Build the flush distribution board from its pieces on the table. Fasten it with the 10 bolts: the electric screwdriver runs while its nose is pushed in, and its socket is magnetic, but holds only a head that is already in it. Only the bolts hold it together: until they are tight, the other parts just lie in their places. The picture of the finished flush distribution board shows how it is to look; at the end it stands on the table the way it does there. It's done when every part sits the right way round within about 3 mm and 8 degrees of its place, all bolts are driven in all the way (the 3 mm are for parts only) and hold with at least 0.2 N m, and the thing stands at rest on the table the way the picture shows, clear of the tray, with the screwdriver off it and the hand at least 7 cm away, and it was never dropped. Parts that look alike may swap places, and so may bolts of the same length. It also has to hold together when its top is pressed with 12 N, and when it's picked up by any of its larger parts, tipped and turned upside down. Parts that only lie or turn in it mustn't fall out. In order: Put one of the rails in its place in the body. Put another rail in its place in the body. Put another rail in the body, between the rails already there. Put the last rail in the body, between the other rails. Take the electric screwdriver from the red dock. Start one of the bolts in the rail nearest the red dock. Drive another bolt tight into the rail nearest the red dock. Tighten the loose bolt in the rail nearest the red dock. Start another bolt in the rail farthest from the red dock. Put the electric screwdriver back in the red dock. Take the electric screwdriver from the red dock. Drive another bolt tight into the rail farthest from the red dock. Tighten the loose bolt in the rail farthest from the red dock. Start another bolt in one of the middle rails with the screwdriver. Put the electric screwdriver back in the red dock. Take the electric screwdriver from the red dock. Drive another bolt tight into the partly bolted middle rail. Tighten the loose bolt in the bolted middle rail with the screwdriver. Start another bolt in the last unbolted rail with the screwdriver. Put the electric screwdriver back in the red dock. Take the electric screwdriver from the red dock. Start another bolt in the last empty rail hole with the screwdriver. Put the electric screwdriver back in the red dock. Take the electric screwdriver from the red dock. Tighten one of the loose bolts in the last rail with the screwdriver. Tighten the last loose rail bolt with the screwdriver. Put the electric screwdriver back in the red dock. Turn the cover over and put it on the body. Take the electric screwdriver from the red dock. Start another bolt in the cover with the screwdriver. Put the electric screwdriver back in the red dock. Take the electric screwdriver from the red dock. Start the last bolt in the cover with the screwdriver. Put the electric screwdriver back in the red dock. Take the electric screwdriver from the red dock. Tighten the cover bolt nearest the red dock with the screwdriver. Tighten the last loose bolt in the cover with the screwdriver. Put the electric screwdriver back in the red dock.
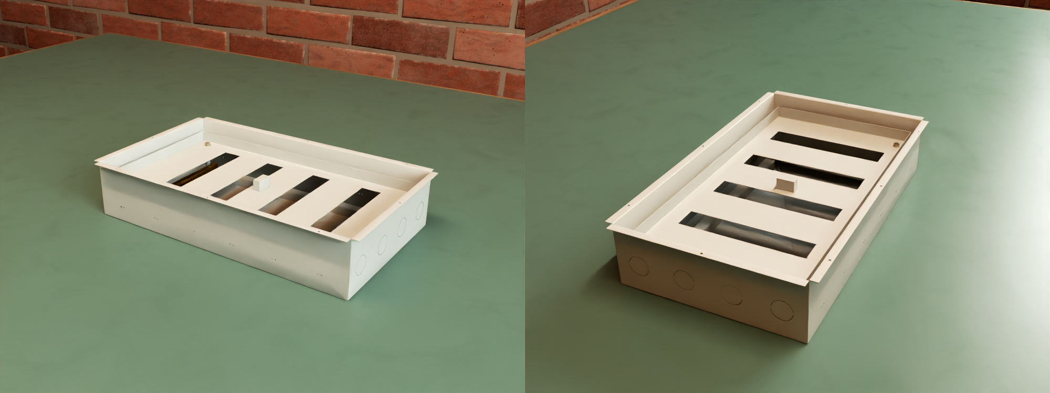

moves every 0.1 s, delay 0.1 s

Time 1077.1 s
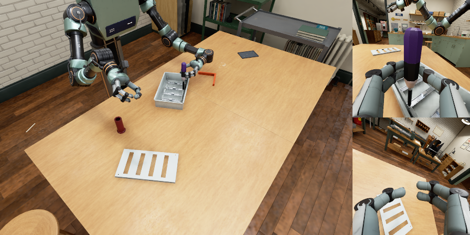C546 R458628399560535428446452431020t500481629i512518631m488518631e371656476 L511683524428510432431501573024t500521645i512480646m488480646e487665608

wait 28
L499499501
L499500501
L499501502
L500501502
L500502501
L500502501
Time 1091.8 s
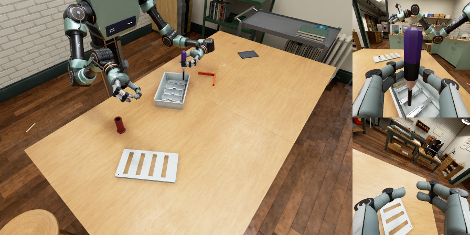C546 R458628399560535428446452431020t500481629i512518631m488518631e371656477 L511664525428510431431501572024t500521645i512480646m488480646e488665612

B500524500
B500532500
B500539500
B501545500
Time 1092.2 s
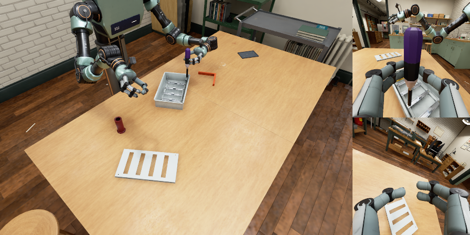C546 R466628408560535428446452431020t500481629i512518631m488518631e378656484 L519664533428510431431501572024t500521645i512480646m488480646e494665619

Li500520492 B501552500
B500556500
B500560500
B501565500
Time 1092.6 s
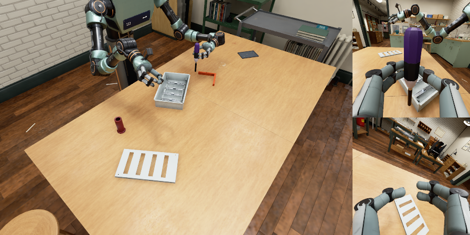C546 R482628425560535428446452431020t500481629i512518631m488518631e392656500 L534664551428510431431501572024t500521645i512480646m488480646e509665636

L500498502i500519493 B501567500
B500568500
B500569500
B501570500
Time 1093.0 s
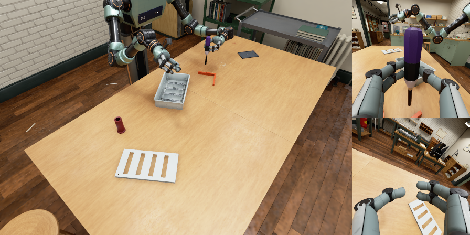C546 R501628448560535428446452431020t500481629i512518631m488518631e411656522 L554664573428509431431501572024t500521645i512480646m488480646e528665658

B501570500
B501568500
B500563500
B500559500
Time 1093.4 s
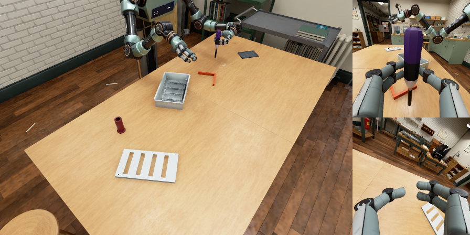C546 R522628471560535428446452431020t500481629i512518631m488518631e432656545 L574664596428509431431501572024t500521645i512480646m488480646e548665680

B500554500
B501550500
B501543500
B500537500
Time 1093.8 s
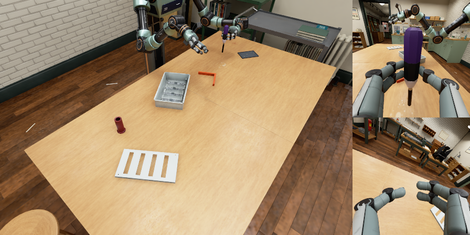C546 R537628489560535428446452431020t500481629i512518631m488518631e448656564 L590664614428509431431501572024t500521645i512480646m488480646e564665699

B500529500
B500522500
B500514500
hold
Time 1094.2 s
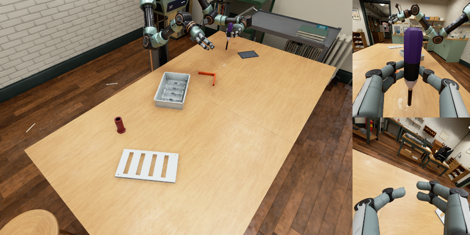C546 R545628498560535428446452431020t500481629i512518631m488518631e457656574 L598664623428509431431501572024t500521645i512480646m488480646e573665709

hold
hold
hold
hold
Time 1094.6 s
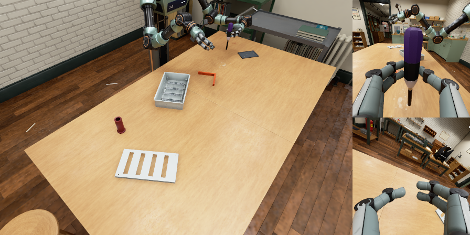C546 R545628497560535428446452431020t500481629i512518631m488518631e458656575 L597664623428510431431501572024t500521645i512480646m488480646e574665710

hold
hold
hold
hold
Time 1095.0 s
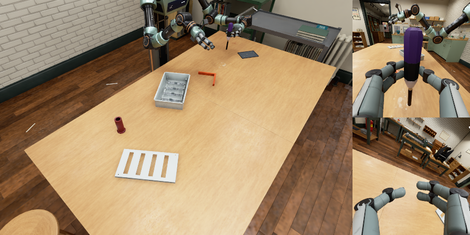C546 R545628498560535428446452431020t500481629i512518631m488518631e458656575 L598664623428509431431501572024t500521645i512480646m488480646e574665710

hold
hold
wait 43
L501499502500499500500
L506500503499497501500
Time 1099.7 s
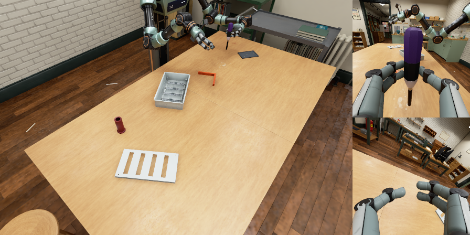C546 R545628498560535428446452431020t500481629i512518631m488518631e458656575 L598664623429510431430501572024t500521645i512480646m488480646e574665710

L514501506499495501500
L524503510499491502500i500520492
L532505513498487502500
L539508517498485502500
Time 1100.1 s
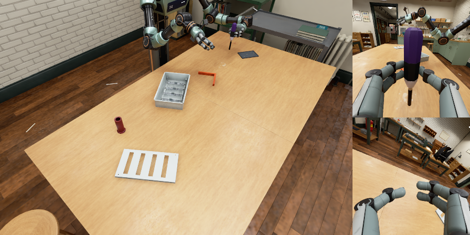C546 R545628498560535428446452431020t500481629i512518631m488518631e458656575 L606666626436507423423500564024t500521645i512480646m488480646e576665714

L543508520498484502500
L544507521499483501500
L544507522500483501500
L542507524500484500500
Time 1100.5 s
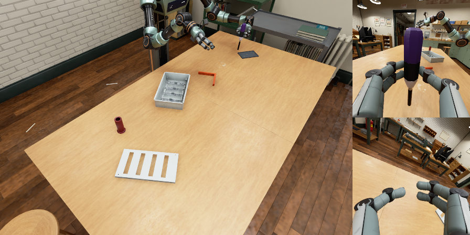C546 R545628498560535428446452431020t500481629i512518631m488518631e458656575 L626670634457504410410499543024t500521645i512480646m488480646e580662723

L540507526501484499500
L540507528502484499500
L538507528502485499500
L533507525502487498500
